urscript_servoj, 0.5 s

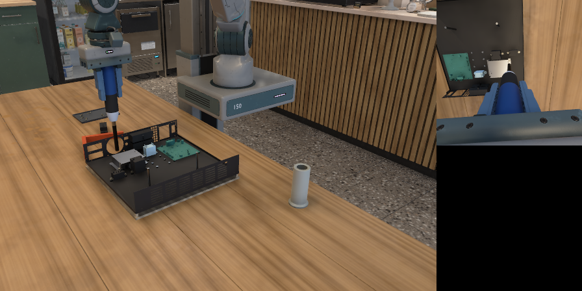R joints 50 35 -31 86 19 64 -88, 241 -530 998, 0 0 -100, 4 -100 0, 32. Torso joints 500. Base. Camera 1146 -868 1304, -72 54 -43, 59 81 0
servoj([0.8770, 0.6139, -0.5452, 1.5030, 0.3394, 1.1239, -1.5288])
rq_move(180)
set_torso([0.500])
set_base([0.000, 0.000, 0.0000])

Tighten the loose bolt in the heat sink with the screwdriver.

servoj([0.8844, 0.6397, -0.5314, 1.5211, 0.3539, 1.0774, -1.5368])
rq_move(255)
set_base([0.000, 0.000, -0.0005])
